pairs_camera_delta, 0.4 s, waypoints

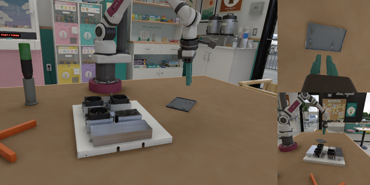R 204 -45 780, 11 87 47, 40 -48 79, 12. Camera 298, 5 -95 -30

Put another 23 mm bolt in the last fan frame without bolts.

position x=+32 y=+36 z=+59 rotation rx=-6.4 ry=-0.8 rz=+7.1
